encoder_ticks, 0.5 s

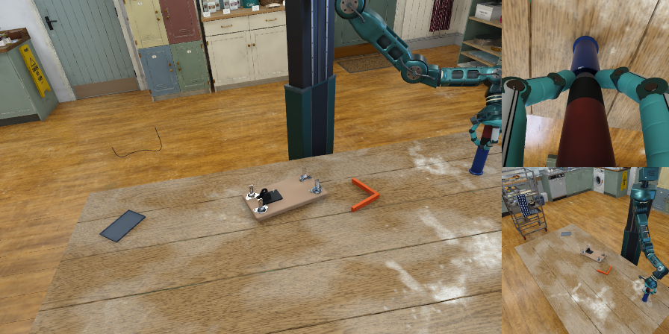R joints -29 39 53 -39 -85 -100, 568 191 132, 0 0 -100, -64 77 0, 24, tips 0 -20 151, 17 10 152, -18 10 152. Torso joints 755. Base. Camera 897 -1123 870, -67 48 -56, 64 76 -11
1719,2492,2656,1600,1083,913,24,0,-20,151,17,10,152,-18,10,152,755,0,0,2048

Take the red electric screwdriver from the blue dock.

1716,2494,2779,1601,983,833,9,0,1,140,-9,-5,134,9,-6,134,755,0,0,2048
